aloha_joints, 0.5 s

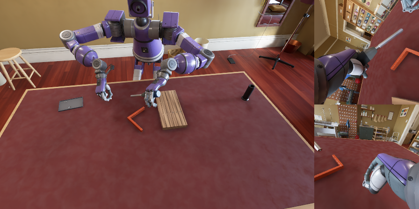R joints 115 64 -102 125 28 -48 107, 529 -145 71, 17 43 -89, 98 -18 10, 0, tips 18 41 105, 19 54 107, 7 45 62, -10 43 55. L joints 100 51 -64 111 41 -53 11, 633 143 174, 53 14 -83, -63 72 -29, 0, tips 19 -68 114, 22 -74 125, 6 -43 122, -13 -61 121. Torso joints 330. Base. Camera 1206 211 789, -68 -6 -73, -11 99 2
[1.742, 0.891, -1.123, 1.936, 0.722, -0.917, 0.189, 0.00, 0.019, -0.068, 0.114, 0.022, -0.074, 0.125, 0.006, -0.043, 0.122, -0.013, -0.061, 0.121, 2.001, 1.109, -1.788, 2.185, 0.484, -0.841, 1.860, 0.00, 0.018, 0.041, 0.105, 0.019, 0.054, 0.107, 0.007, 0.045, 0.062, -0.010, 0.043, 0.055, 0.330, 0.000, 0.000, 0.000]

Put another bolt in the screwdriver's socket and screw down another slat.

[1.748, 0.892, -1.120, 1.938, 0.731, -0.923, 0.188, 0.00, 0.021, -0.089, 0.099, 0.021, -0.063, 0.123, 0.005, -0.037, 0.119, -0.013, -0.061, 0.121, 1.913, 1.134, -1.724, 2.163, 0.347, -0.737, 2.191, 0.00, 0.018, 0.044, 0.104, 0.020, 0.049, 0.103, 0.007, 0.045, 0.062, -0.010, 0.043, 0.055, 0.329, 0.000, 0.000, 0.000]
